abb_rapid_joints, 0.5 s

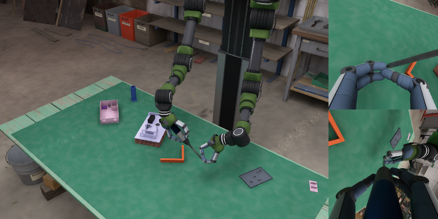R joints -24 37 54 8 -75 -91, 634 154 213, -12 76 -64, -45 54 72, 26, tips 0 -22 144, 12 22 146, -12 21 146. L joints 24 12 69 65 -88 38, 611 271 113, 59 -29 -75, -17 -96 24, 0, tips 0 3 128, 12 -3 130, -12 -3 130. Torso joints 735. Base. Camera 1633 965 1231, -61 -57 -55, -68 73 -1
T_ROB_R: MoveAbsJ [-24.0,36.8,54.4,8.1,-75.3,-91.2], vmax, fine, tool0;
T_ROB_R: g_MoveTo 25.9;
T_ROB_R: Set_thumb [0.0,-21.8,144.1];
T_ROB_R: Set_index [11.5,21.9,145.9];
T_ROB_R: Set_middle [-11.5,20.5,145.8];
T_ROB_L: MoveAbsJ [24.0,12.0,68.9,64.8,-87.6,38.3], vmax, fine, tool0;
T_ROB_L: g_MoveTo 0.0;
T_ROB_L: Set_thumb [0.0,3.1,128.0];
T_ROB_L: Set_index [11.5,-2.9,130.2];
T_ROB_L: Set_middle [-11.5,-3.2,130.1];
Set_torso [735.1];
Set_base [0.0,0.0,0.0];

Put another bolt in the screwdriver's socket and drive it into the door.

T_ROB_R: MoveAbsJ [-24.0,36.8,54.5,7.9,-75.4,-91.0], vmax, fine, tool0;
T_ROB_R: g_MoveTo 11.0;
T_ROB_R: Set_thumb [0.0,-1.1,135.3];
T_ROB_R: Set_index [11.5,5.6,140.3];
T_ROB_R: Set_middle [-11.5,8.4,142.7];
T_ROB_L: MoveAbsJ [23.9,9.3,71.0,66.9,-83.2,35.7], vmax, fine, tool0;
T_ROB_L: Set_thumb [0.0,0.3,126.0];
T_ROB_L: Set_index [11.5,0.0,128.3];
T_ROB_L: Set_middle [-11.5,-0.3,128.4];
Set_base [0.1,-0.1,0.0];
